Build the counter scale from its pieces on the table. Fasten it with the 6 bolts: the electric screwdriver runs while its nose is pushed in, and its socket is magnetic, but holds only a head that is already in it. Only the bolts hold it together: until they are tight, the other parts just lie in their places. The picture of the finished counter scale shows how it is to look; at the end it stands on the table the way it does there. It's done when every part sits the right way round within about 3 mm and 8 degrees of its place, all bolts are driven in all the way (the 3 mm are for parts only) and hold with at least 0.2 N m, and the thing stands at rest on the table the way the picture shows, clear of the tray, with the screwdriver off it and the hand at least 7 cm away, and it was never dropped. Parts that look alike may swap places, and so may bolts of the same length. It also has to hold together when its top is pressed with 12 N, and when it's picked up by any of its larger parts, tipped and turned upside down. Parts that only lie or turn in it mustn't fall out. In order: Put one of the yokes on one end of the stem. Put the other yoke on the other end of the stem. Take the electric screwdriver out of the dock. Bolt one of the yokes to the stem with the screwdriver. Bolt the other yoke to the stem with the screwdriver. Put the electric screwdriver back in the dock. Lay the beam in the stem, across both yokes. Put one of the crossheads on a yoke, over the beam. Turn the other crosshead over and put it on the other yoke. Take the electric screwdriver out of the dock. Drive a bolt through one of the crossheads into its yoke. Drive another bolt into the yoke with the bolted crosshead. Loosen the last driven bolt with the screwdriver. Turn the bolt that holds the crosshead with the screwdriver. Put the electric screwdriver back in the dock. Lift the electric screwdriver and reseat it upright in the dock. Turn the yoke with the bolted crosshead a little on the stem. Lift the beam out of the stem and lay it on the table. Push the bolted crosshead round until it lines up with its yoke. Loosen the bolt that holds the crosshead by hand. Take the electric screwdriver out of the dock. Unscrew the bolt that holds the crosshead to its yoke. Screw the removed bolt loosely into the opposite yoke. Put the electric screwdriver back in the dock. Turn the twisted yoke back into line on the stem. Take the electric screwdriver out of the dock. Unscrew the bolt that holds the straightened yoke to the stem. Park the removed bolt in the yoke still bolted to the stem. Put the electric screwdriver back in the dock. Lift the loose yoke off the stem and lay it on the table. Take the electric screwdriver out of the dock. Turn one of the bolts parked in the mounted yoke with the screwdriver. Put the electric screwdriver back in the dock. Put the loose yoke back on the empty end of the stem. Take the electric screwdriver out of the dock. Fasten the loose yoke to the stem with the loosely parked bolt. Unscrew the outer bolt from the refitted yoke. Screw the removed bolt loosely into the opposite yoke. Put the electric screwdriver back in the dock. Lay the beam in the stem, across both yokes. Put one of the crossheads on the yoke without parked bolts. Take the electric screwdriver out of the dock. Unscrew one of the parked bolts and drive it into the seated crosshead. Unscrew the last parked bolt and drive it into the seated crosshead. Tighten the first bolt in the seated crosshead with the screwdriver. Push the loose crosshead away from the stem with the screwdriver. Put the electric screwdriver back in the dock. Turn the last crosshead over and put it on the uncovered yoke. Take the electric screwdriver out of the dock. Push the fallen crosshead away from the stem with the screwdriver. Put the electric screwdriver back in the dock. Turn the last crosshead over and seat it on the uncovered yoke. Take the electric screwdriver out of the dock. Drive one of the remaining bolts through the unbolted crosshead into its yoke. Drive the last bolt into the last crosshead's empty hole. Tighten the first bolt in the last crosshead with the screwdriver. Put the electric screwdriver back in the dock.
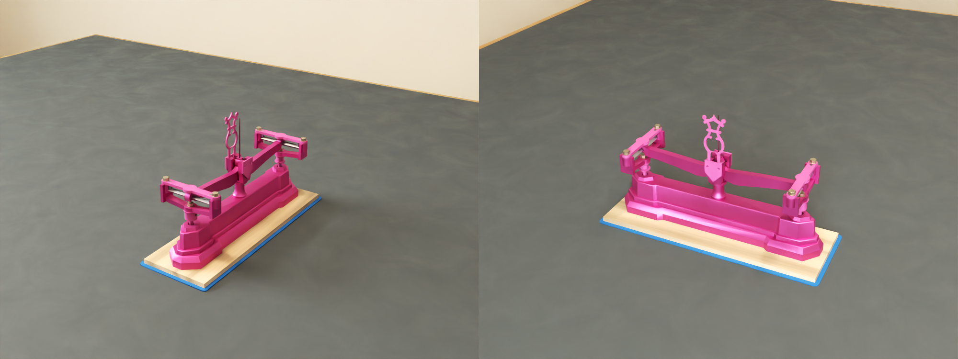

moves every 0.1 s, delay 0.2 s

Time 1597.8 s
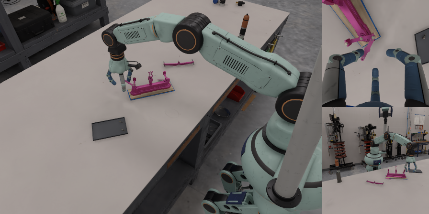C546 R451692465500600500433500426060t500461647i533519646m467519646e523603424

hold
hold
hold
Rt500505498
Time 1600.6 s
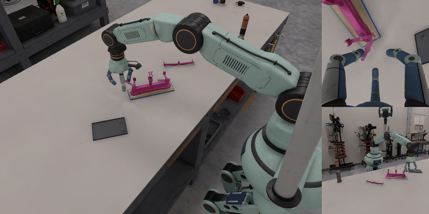C546 R451692465500600500433500426059t500462647i533519646m467519646e523603424

Rt500506498
hold
hold
R499500499500499500500
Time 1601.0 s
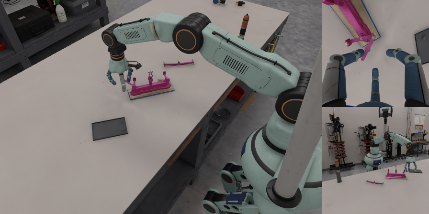C546 R451692465500600500433500426059t500462647i533519646m467519646e523603424

R499500498
R499500498499499501500
R498500498499498501500
R498500498500499500500
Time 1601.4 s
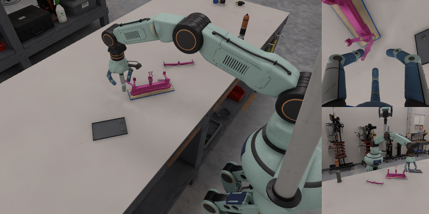C546 R451692465500600500434500425060t500462647i533519646m467519646e523603424

hold
hold
hold
hold
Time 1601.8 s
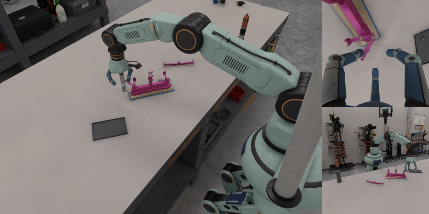C546 R451692465500600500435500424060t500461647i533519646m467519646e523603424

hold
hold
hold
hold
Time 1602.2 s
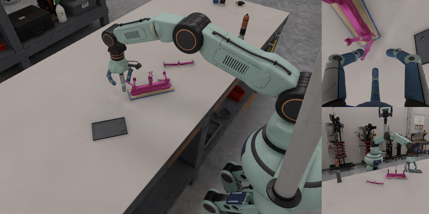C546 R451692465500600500435500424060t500461647i533519646m467519646e523603424

hold
hold
hold
Rt500507498
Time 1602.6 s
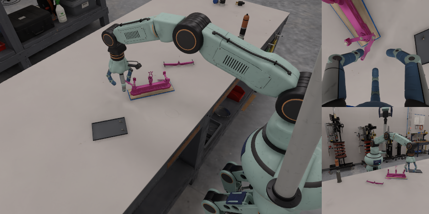C546 R451692465500600500435500424060t500461647i533519646m467519646e523603424

hold
hold
Rt500508499
hold
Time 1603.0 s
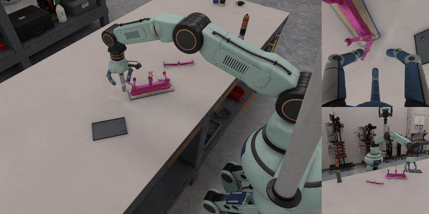C546 R451692465500600500435500424060t500461646i533519646m467519646e523603424

hold
hold
hold
hold
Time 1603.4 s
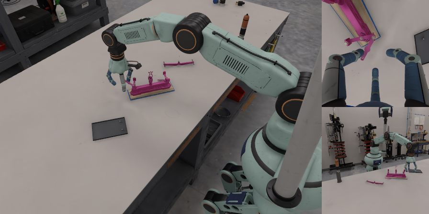C546 R451692465500600500435500424060t500461647i533519646m467519646e523603424

hold
hold
Rt500508498
hold
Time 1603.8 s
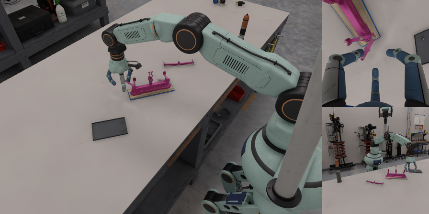C546 R451692465500600500435500424060t500461647i533519646m467519646e523603424

hold
hold
hold
hold
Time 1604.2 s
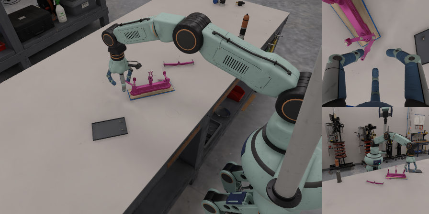C546 R451692465500600500435500424060t500462647i533519646m467519646e523603424

hold
hold
hold
hold
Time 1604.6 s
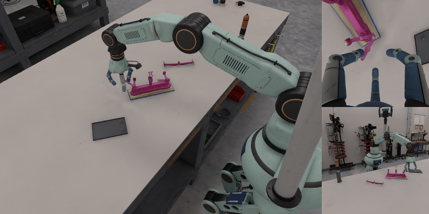C546 R451692465500600500435500424060t500462647i533519646m467519646e523603424

Rt500508498
hold
hold
hold
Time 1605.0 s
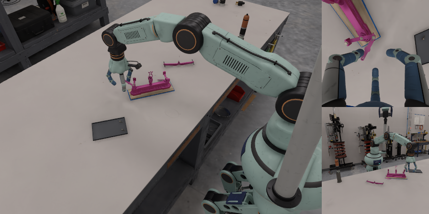C546 R451692465500600500435500424060t500462647i533519646m467519646e523603424

hold
Rt500508499
hold
hold
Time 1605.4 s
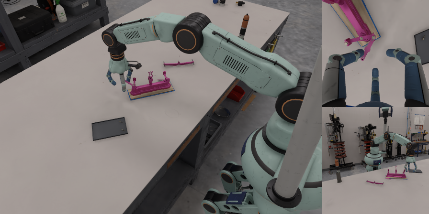C546 R451692465500600500435500424060t500462647i533519646m467519646e523603424

hold
hold
R499501498
hold
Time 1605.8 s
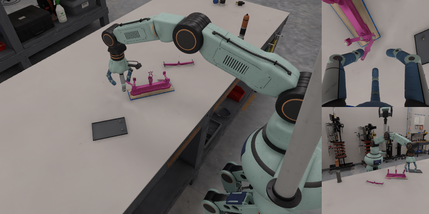C546 R451692465500600500435500424060t500462647i533519646m467519646e523603424

hold
Rt500508498
hold
hold
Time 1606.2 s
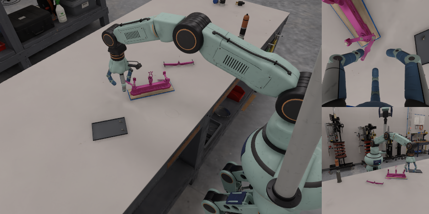C546 R451692465500600500435500424059t500462647i533519646m467519646e523603424

hold
hold
hold
hold
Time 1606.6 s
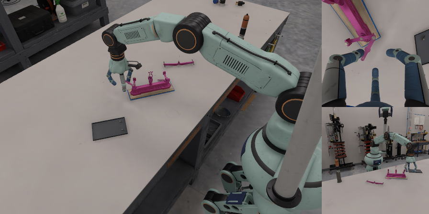C546 R451692465500600500435500424059t500462647i533519646m467519646e523603424

hold
hold
hold
R498500498500499500500t500507498
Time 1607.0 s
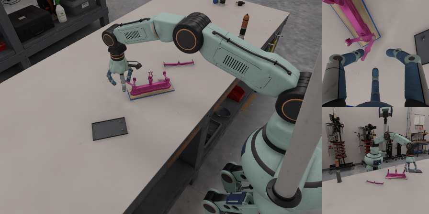C546 R451692465500600500435500424059t500462647i533519646m467519646e523603424

R498500497
R498500497500499500500
hold
R498500497499499501500
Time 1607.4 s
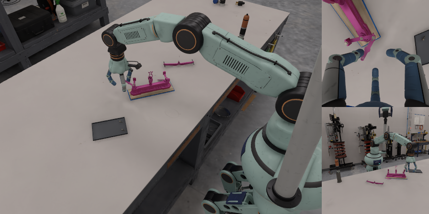C546 R451692465500600500436501423060t500461647i533519646m467519646e523603424

hold
R498500498
R498500498500500500500t500509498
hold
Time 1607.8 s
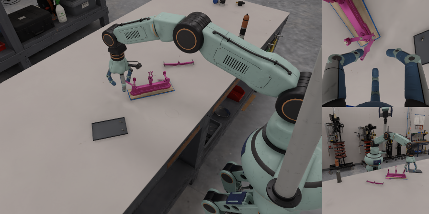C546 R451692465500600500436500423060t500461647i533519646m467519646e523603424

hold
Rt500510498
hold
hold
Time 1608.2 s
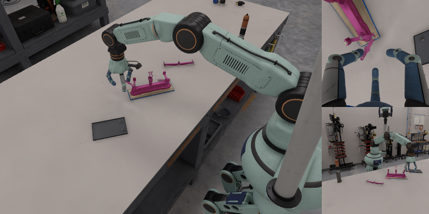C546 R451692465500600500436500423060t500461647i533519646m467519646e523603424

hold
hold
hold
Rt500511498
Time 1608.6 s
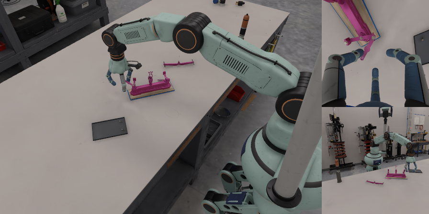C546 R451692465500600500436500423060t500461647i533519646m467519646e523603424

hold
hold
hold
hold
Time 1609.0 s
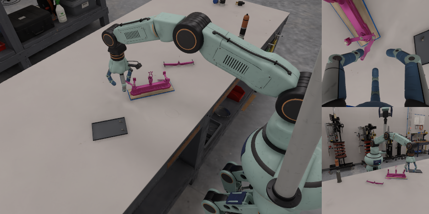C546 R451692465500600500436500423060t500461647i533519646m467519646e523603424

hold
hold
hold
hold
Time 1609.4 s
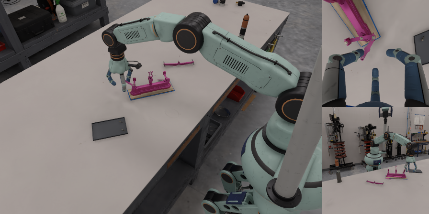C546 R451692465500600500436500423060t500461647i533519646m467519646e523603424

hold
hold
Rt500511497
hold
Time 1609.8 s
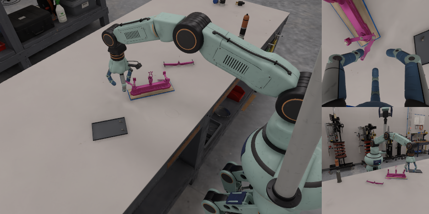C546 R451692465500600500436500423060t500461647i533519646m467519646e523603424

hold
hold
hold
hold
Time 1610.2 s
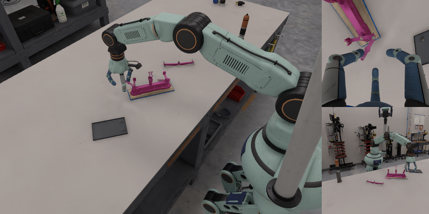C546 R451692465500600500436500423059t500462647i533519646m467519646e523603424

hold
R498500497500499500500
hold
R497500497500498500500t500511498
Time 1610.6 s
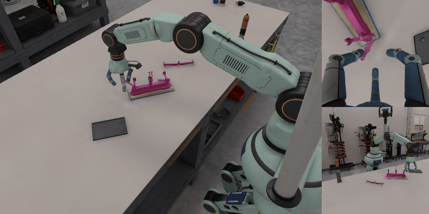C546 R451692465500600500437500423059t500462647i533519646m467519646e523603424

hold
hold
hold
hold
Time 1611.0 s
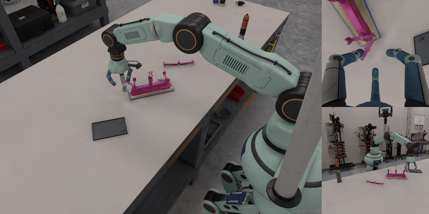C546 R451692465500600500438500422060t500462647i533519646m467519646e523603424

hold
hold
hold
hold
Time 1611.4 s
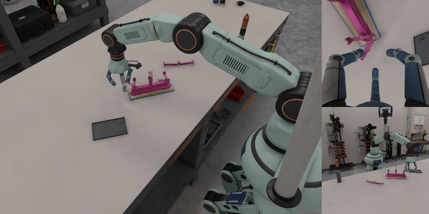C546 R451692465500600500438500422060t500462647i533519646m467519646e523603424

Rt500511497
hold
hold
hold
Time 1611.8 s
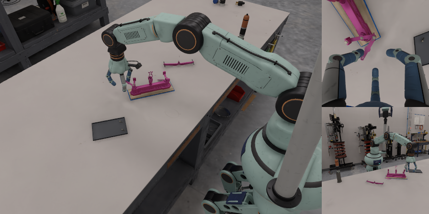C546 R451692465500600500438500422060t500462647i533519646m467519646e523603424

hold
hold
hold
hold
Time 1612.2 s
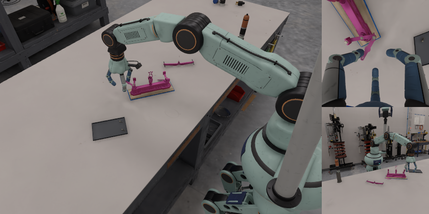C546 R451692465500600500438500422060t500462647i533519646m467519646e523603424

hold
hold
hold
hold
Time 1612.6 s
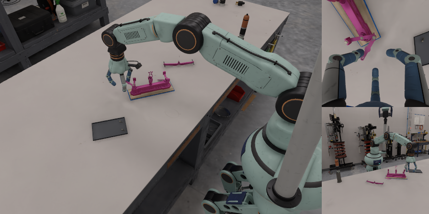C546 R451692465500600500438500422059t500462647i533519646m467519646e523603424

hold
hold
hold
hold
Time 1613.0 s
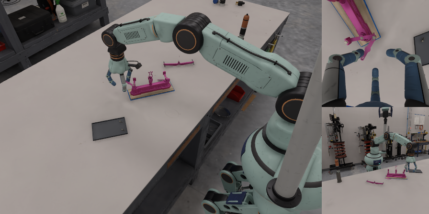C546 R451692465500600500438500422059t500462647i533519646m467519646e523603424

hold
hold
hold
R498500497
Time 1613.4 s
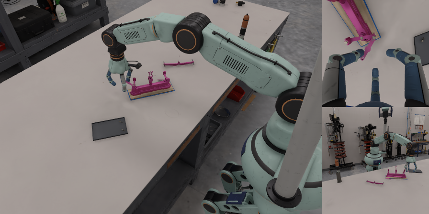C546 R451692465500600500438500422059t500462647i533519646m467519646e523603424

hold
hold
R497500497
hold
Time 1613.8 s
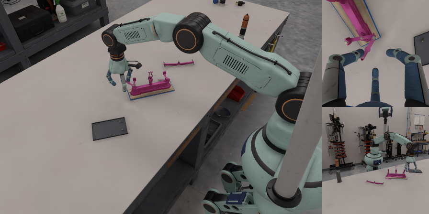C546 R451692465500600500438500422059t500462647i533519646m467519646e523603424

hold
Rt500511498
hold
hold
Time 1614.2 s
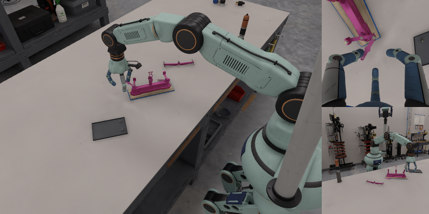C546 R451692465500600500438500422060t500462647i533519646m467519646e523603424

hold
hold
hold
hold
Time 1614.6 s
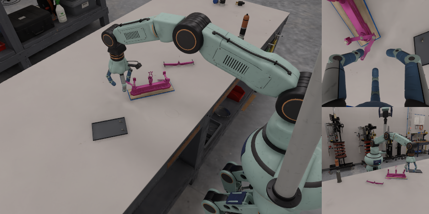C546 R451692465500600500438500422060t500462647i533519646m467519646e523603424

hold
hold
hold
hold
